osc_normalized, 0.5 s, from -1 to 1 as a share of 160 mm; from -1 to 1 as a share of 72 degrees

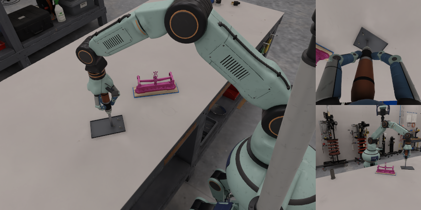R 550 177 152, -1 -2 -100, 60 80 -2, 22, tips 0 -25 145, 14 7 144, -15 6 144. Base. Camera -19 567 836, 42 -54 -73, -79 -61 -1

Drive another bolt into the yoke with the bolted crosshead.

[0.030, 0.021, -0.006, 0.000, 0.000, 0.101, 0.90, 0.000, 0.000, 0.000, 0.000, 0.000, 0.000, 0.000, 0.000, 0.000, 0.000, 0.000, 0.000]
